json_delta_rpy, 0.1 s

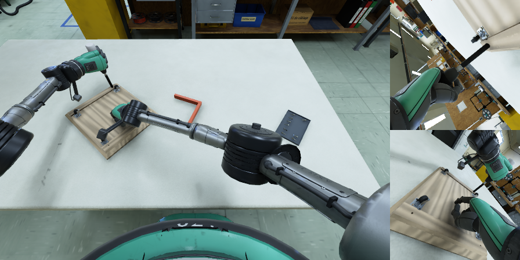R 489 276 15, 10 11 -99, 70 70 15, 0, tips 32 78 94, 29 111 121, 5 40 64, -10 38 58, -22 38 54. L 758 407 150, 96 26 -10, -25 96 15, 0, tips 35 -64 102, 20 -38 68, 6 -36 68, -10 -32 63, -22 -31 61. Base. Head 0 52. Camera 110 0 563, 55 0 -84, 0 -100 0

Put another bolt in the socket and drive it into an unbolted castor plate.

{"right": {"index": {"index_x": 0.2, "index_y": -1.4, "index_z": -0.2}}}
